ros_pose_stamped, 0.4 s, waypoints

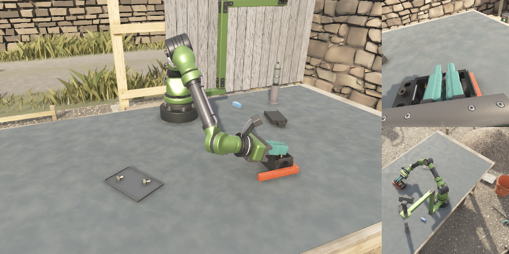R 501 148 61, 7 96 -26, 100 -7 -1, 10. Camera 1104 -386 493, -84 33 -43, 37 93 -1
pose: {position: {x: 0.5013, y: 0.1477, z: 0.0612}, orientation: {x: -0.583, y: -0.538, z: -0.443, w: 0.418}}
gripper: {position: 0.0100}

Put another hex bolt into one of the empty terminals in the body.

pose: {position: {x: 0.5012, y: 0.1485, z: 0.0578}, orientation: {x: -0.583, y: -0.538, z: -0.443, w: 0.417}}
gripper: {position: 0.0004}
